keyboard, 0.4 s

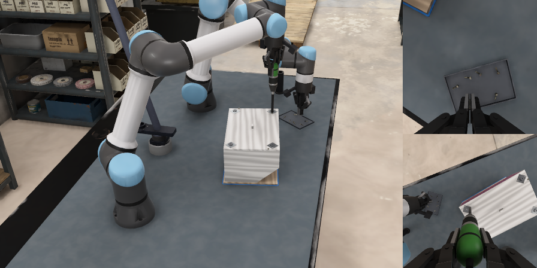R 238 781 1714, 0 100 0, -60 0 -80, 35. L 392 1080 1903, -6 100 -3, -35 1 94, 2. Camera 1143, -3 53 85, 100 6 0

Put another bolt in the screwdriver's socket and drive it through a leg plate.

R> a10 r25 s1 q8 x10 L> a18 r32 s14 k5 q32 j11 x2
